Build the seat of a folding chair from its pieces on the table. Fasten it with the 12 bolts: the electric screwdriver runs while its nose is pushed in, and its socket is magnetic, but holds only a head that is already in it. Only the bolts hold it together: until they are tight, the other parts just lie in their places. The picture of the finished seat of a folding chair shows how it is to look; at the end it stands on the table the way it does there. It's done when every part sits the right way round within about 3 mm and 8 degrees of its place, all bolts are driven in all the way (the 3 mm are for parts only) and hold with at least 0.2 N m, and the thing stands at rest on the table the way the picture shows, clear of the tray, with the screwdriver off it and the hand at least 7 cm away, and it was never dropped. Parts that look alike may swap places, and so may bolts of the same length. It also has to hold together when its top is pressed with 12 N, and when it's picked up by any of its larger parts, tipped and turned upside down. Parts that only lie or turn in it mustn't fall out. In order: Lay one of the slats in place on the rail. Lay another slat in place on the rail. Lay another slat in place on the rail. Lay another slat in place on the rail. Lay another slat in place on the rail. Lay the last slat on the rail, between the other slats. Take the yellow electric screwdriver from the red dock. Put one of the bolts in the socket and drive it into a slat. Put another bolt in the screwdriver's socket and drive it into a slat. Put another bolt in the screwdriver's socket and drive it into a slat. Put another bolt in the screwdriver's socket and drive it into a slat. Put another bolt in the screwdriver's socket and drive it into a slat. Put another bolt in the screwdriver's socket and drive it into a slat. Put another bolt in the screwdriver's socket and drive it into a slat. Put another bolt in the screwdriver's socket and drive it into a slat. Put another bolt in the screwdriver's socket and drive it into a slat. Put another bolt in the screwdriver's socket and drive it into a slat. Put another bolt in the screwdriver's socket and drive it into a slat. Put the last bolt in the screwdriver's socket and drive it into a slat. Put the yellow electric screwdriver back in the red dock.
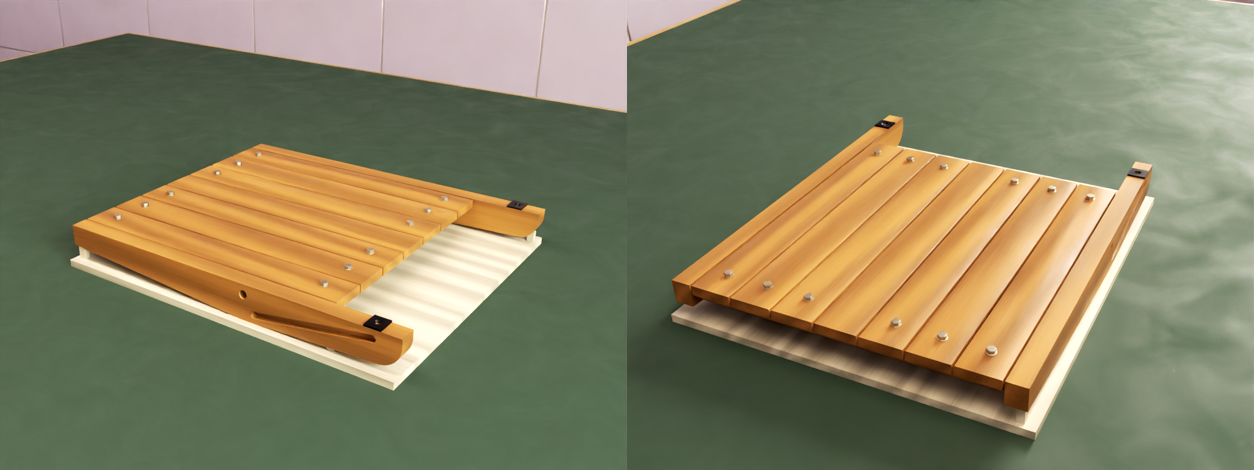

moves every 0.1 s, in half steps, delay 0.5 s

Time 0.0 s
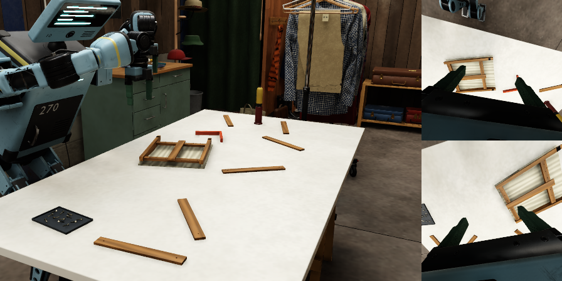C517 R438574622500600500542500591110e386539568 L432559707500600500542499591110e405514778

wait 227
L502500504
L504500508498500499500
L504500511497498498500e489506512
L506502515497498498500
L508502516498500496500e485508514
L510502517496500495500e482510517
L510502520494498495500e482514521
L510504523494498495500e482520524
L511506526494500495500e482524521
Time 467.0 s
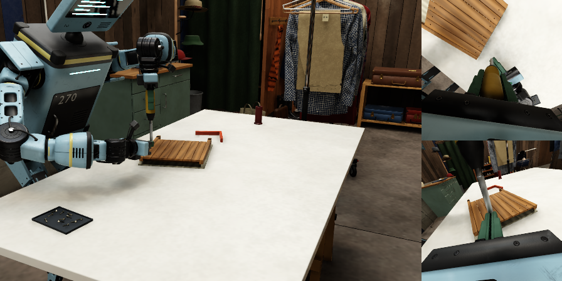C517 R448612616542516589591500458002e351592549 L448578616501600500523500403034e455534692

hold
hold
hold
hold
hold
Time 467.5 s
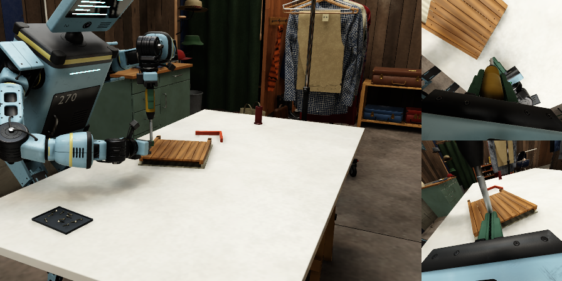C517 R448612616541516590591500458002e351592549 L448577616501600500523500403034e455533692

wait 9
R500498500501500498514
R500498500501500498513
hold
L500498500
hold
hold
hold
hold
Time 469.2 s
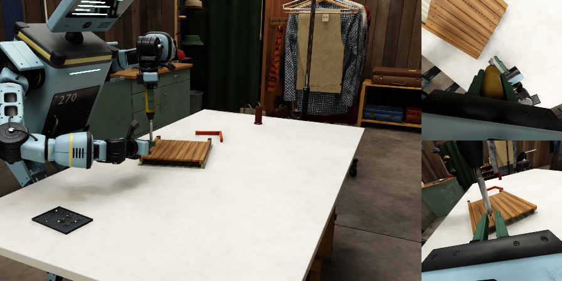C517 R448611616542515590591499458015e351592550 L448578616501600500523500403034e455534692

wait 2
L500490500
L500474500
R498498493 L507466510
R491498476499500502500 L525476534
R479500454495500504500 L543492557
R461508436481500508500 L550506570e529504572
R450514420469500512503 L553514577
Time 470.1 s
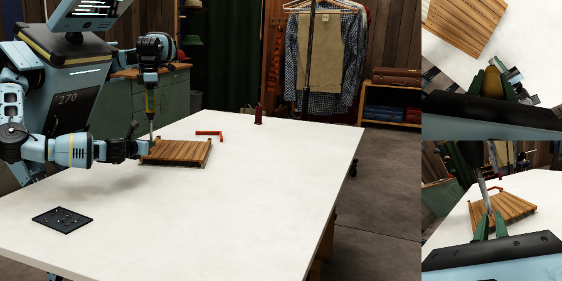C517 R448612616541515590591500458015e351592550 L448576616501600500523500403034e454532692

R447518411462498514500 L554518578
R447524411461498516495 L557526577
R448520409461498516500 L558520576e517514575
R445522409460498517500e462452474 L557518575
R445518409460498517500 L555516576
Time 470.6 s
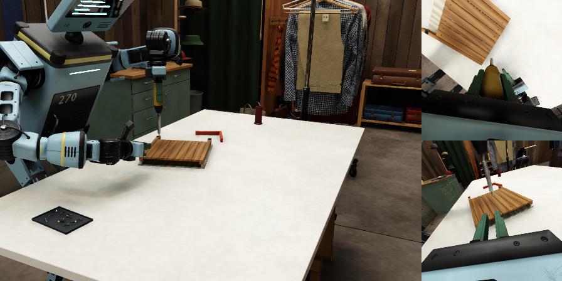C517 R442612605541526588591499458015e343584544 L457574629501600499523499403034e461532707

R450512410461498516500 L555514576
R449526412462498517500 L555522576
R449526407461498516500 L555518573e498510563
R446522405460498517503e478470493 L553518577
R445516404460498517500 L547516575
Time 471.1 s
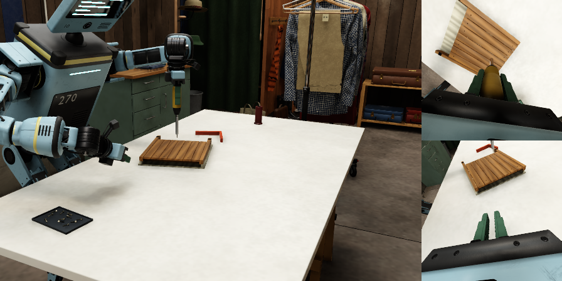C517 R426618577533564570592497460013e332570536 L474580652501600499523499403034e464537728

R446508402460498517500 L542512564
R439516405461496519494 L535518551
R443508403461496519500 L526506532
R447508408462498517500 L514502518
R453510420466498515500 L505500506
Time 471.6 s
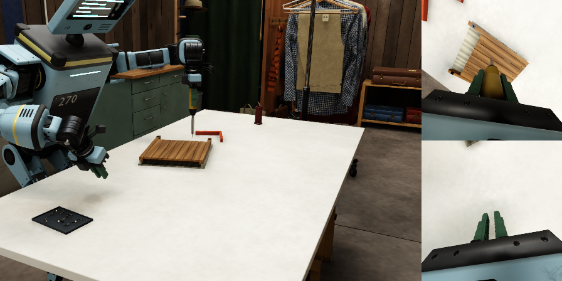C517 R413623555521587545592497462016e325562534 L487585671501600500523500403034e463540745

R462510437473498512500
R475506459481498508500e496490499
R486502479489500504500
R494500491496500502500
hold
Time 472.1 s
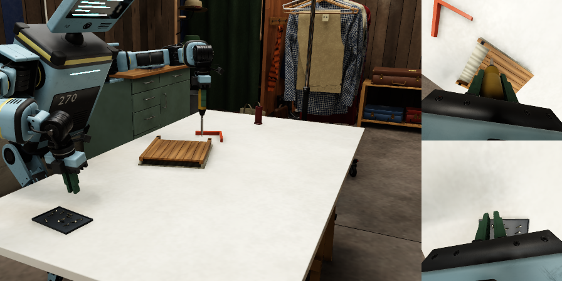C517 R398626529506599512594499465010e319560534 L494588681501600500523500403034e462543751

hold
hold
hold
hold
hold
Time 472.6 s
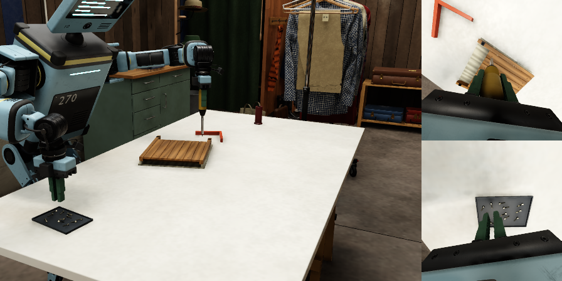C517 R393628521500600500594500466010e318558534 L494588681501600500523500403034e462543751

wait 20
R500502500
R500514500500502500500 L500508500
R500530500 L500518500
R501540498500502500500 L503522500
R502542497500504500500 L503520500
R501534498 L501516498
R500524500 L500512500
R499514502 L500508500
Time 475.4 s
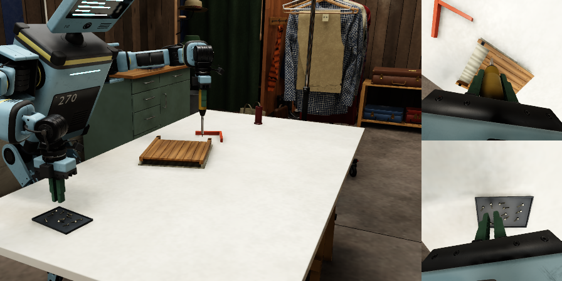C517 R393630521500600500594500465010e319559534 L495590681501600500523500403034e463544751

L499508502
R498502499 L498506499
L498506499
L498504499
hold
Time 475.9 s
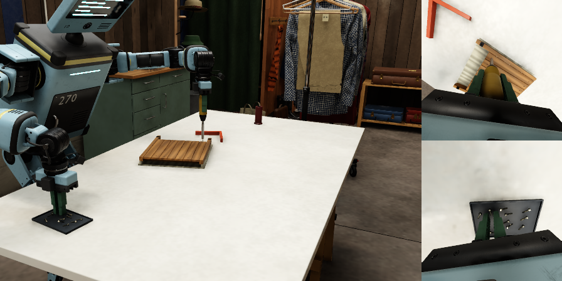C517 R394639521500600500593500464010e321562534 L495595681501600500523500403034e463546751

L500500500
hold
L499500502
L497498500
hold
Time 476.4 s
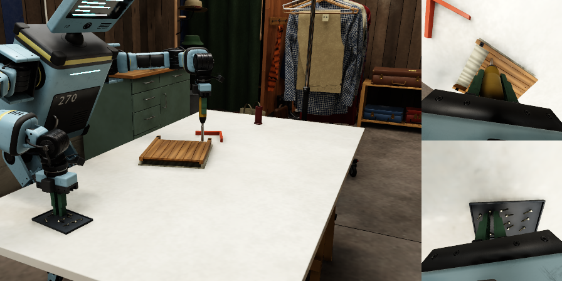C517 R394639521500600500593500464010e321562534 L495597681501600500523500403034e463547751

L497496498
L500496497
hold
L501498498499500502500
L500498500
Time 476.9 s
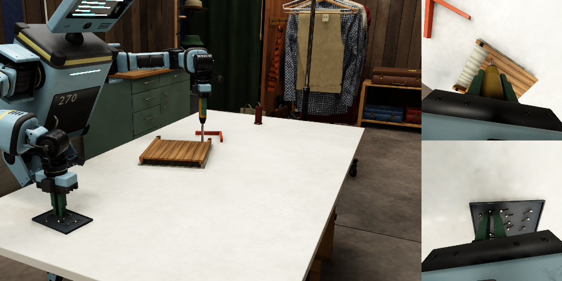C517 R394639521500600500593500464010e321562534 L495597681501600500523499403034e463547751

hold
hold
hold
hold
hold
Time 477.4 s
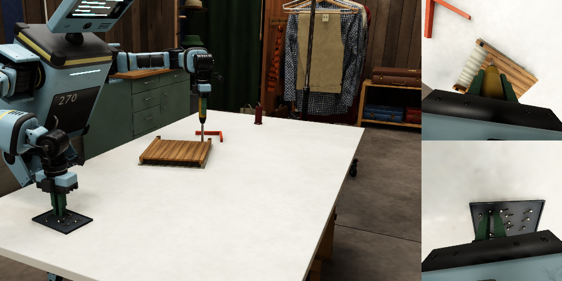C517 R394639521500600500593500464010e321562534 L495597681501600500523500403034e463547751

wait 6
R500500500 L500502500
R502498501 L500506500
L500508500
R503502500500500500490 L498512499
L498512499
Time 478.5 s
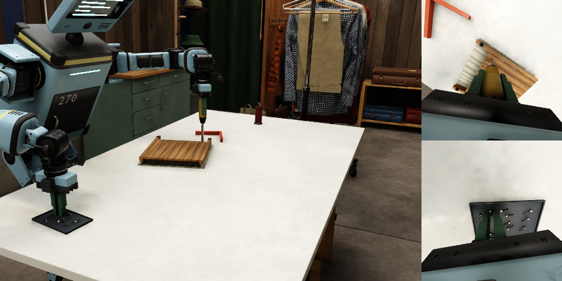C517 R394639521500600500593500464010e321562534 L495597681501600500523500403034e463547751

R500502500 L498512499
hold
L500510500
hold
hold
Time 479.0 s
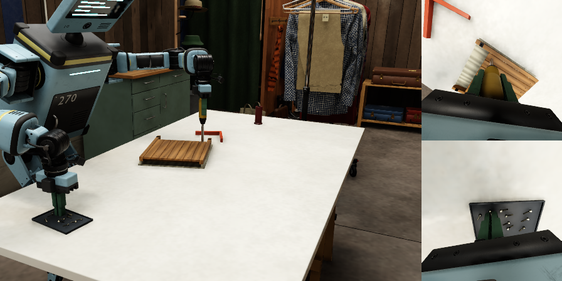C517 R394639521500600500593500464002e321562534 L495598681501600500523500403034e463547751

L500510500
hold
R500488500
R502468501 L501510498
R511454516505500496500
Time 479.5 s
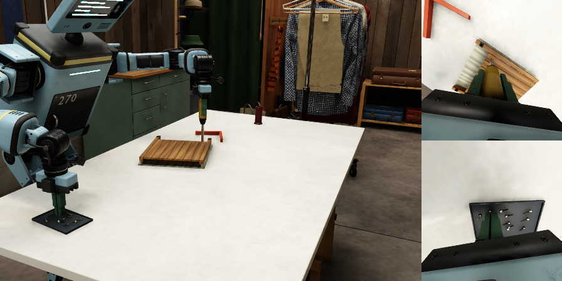C517 R394639521500600500593500464002e321562534 L495598681501600500523500403034e463548751

R524452535512500494500
R537462557522500491500 L498510499
R548476576528502489500
R551488583532502487500e517504500
R551490585534502485500
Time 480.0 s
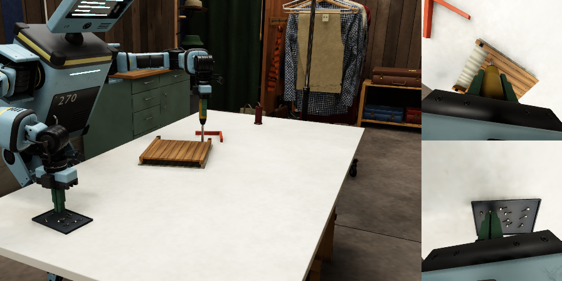C517 R395632523502600502593499464002e320561534 L495598681500600500523500403034e463548751

R548490586534502485500
R545490586534502485500
R547484585532502484500 L500510500
R549484581534500485500
R549484581534500485500e525516504 L500510500
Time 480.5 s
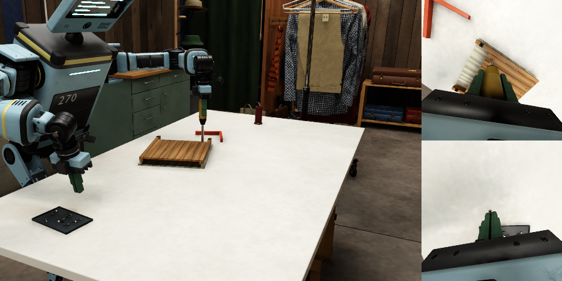C517 R406626542512596526593499462002e324561534 L495598681501600500523500403034e463547751

R547486580534502485500
R547484580534502485500
R550484580534502485500 L500510500
R552482581534502485500
R551482583534502485500e535534513 L500510500
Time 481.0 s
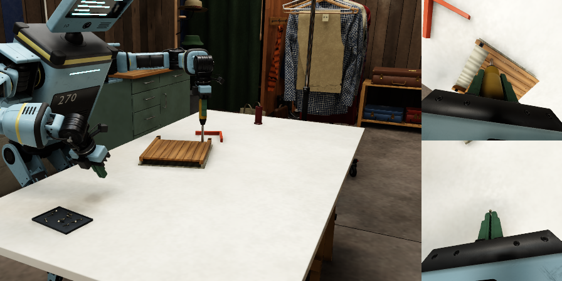C517 R420622567526579556592498461002e329566535 L495599681501600500523500403034e463547751

R548484583532500487500
R547484585532500487500
R545482583534502485500 L498510499
R543482582534502485500
R541484573530502487500 L497510500
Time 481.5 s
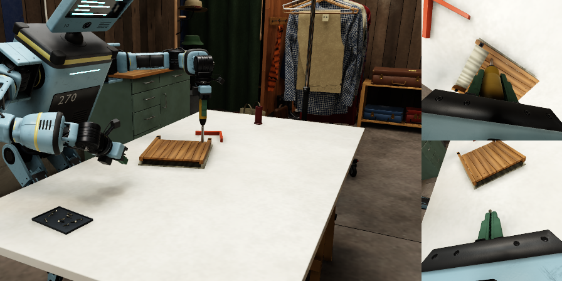C517 R434617590536554577591499459002e337575538 L495599681501600500523500403034e463548751

R535488561526500489500
R523492542520500493500e522530524 L499510502
R515496526514500495500
R508498513 L500510500
R504500505
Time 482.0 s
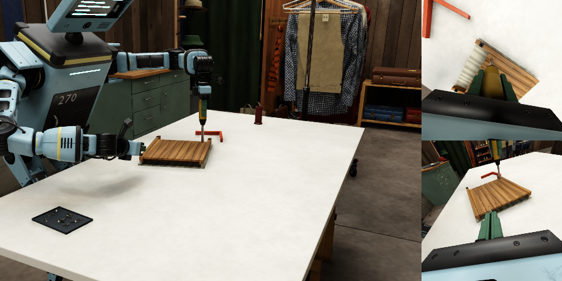C517 R445613611541524588591500458002e347588546 L495599681501600500523500403034e463548751

hold
hold
hold
L499510502
hold
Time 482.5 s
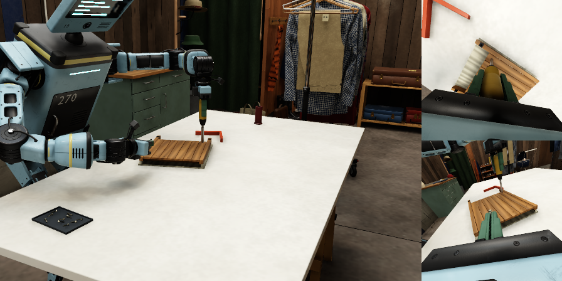C517 R448612617541516590591500458002e351593550 L495599681501600500523500403034e463548751

hold
hold
hold
hold
hold
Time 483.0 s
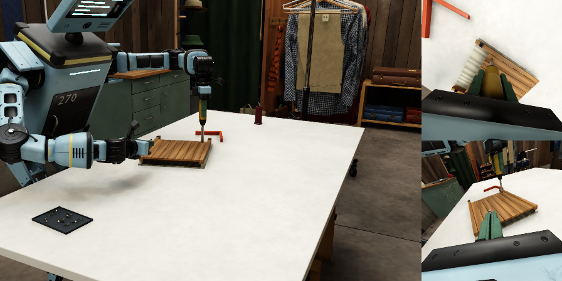C517 R448612616541516590591500458002e351593550 L495599681501600500523499403034e463548751

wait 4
L500504500500498503500
L500498500500496503500
L498492499500492500500
L498488499500488500500
L500484500499490502500
hold
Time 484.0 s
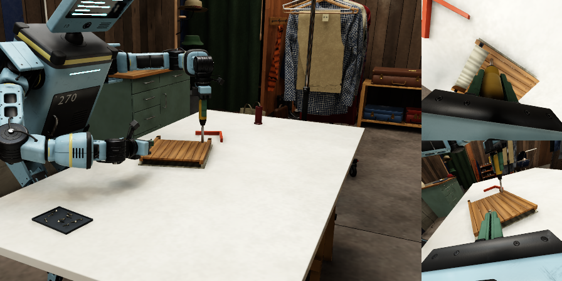C517 R448612616541516590591500458002e351593550 L495599681501600500523499403034e463548751

hold
L500500500501500498500
hold
hold
hold
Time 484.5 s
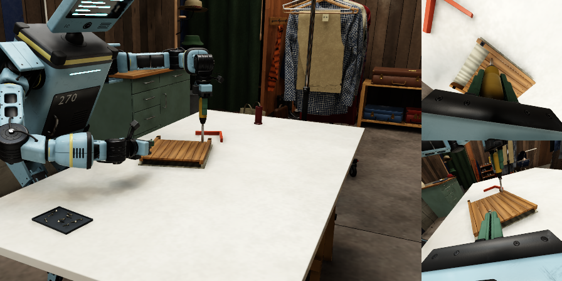C517 R448612616541516590591500458002e351593550 L495597681500600499530499405034e463547751

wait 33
L500484500
L501464498
L493460490
L481472476e502482484
L467480458
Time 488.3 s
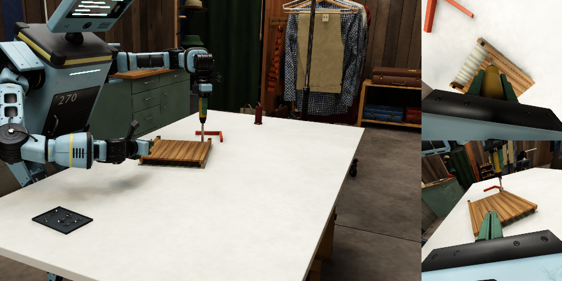C517 R448612616541516590591500458002e351593550 L495597681501600500530500405034e463547751

L454476438500502500500
L445472427500504500500
L445468424e505478439
Re498506496 L445470424500502500500
L447472423500502500500e500478433
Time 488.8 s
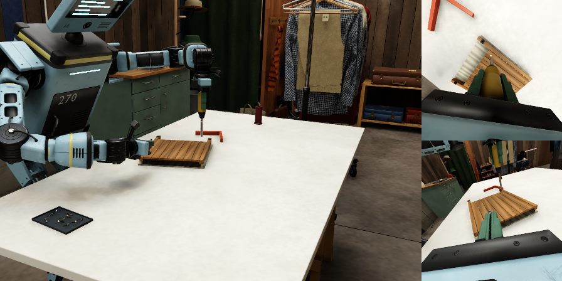C517 R448611616541516590591500458002e351592550 L491589676501600500530499405034e463543747

Re498508496 L446474425502504501500
L448460419e492468427
L445480424500502503500
L447464421498502499500
R499504502500500500500 L443476425500502500500
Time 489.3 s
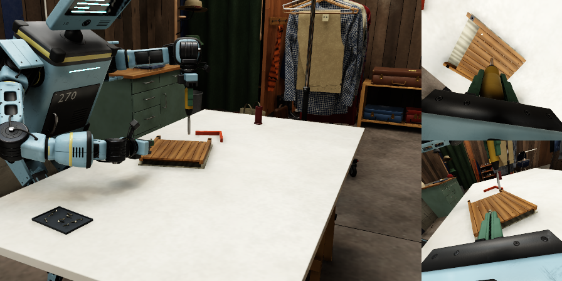C517 R448613617541516590591501458002e351593550 L478584658501600500528500404034e465540731

L445474424498504499500e476478425
L447472423
L451470426500502500500
L458480439
L469492457
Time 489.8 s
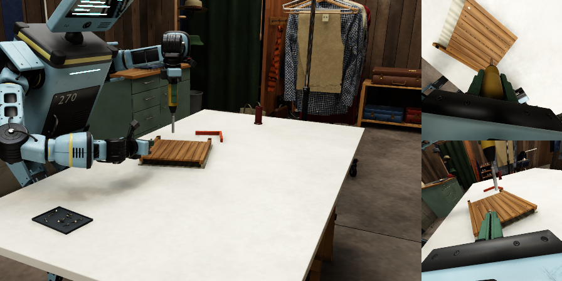C517 R448612617541516590591500458002e351593550 L462575634500600500526500403034e461534710

L483506480498502499500
L492512494e498500499
L497514500
L500516500
L500516500
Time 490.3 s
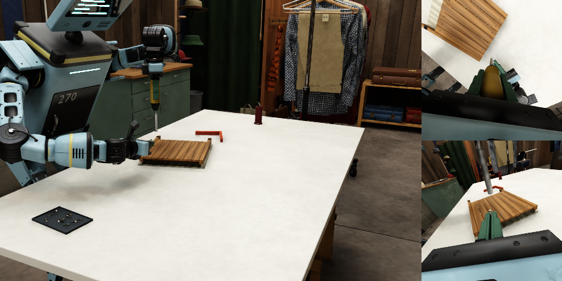C517 R448612616541516590591500458002e351593550 L450569617501600500524500403034e454530692

L499516502
L496514502
L496510502
L499506502
L500506500
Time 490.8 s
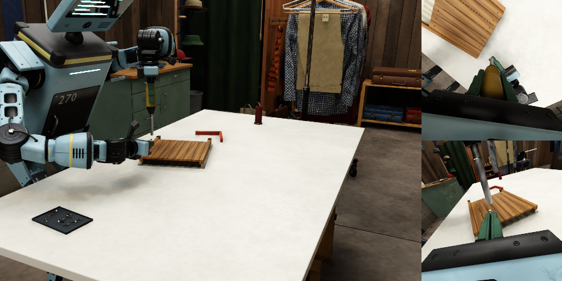C517 R448612617541516590591500458002e351593550 L449573616501600500523500403034e454532692

R500498500 L500506500
L500508500
L500510500
R500494500 L500512500
L500512500
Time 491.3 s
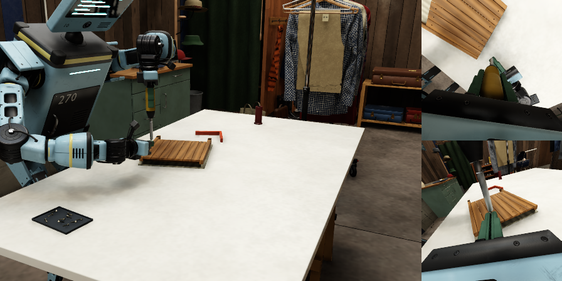C517 R448612617541516590591500458002e351593550 L448576616501600500523499403034e455533692

L502512501
hold
hold
hold
hold
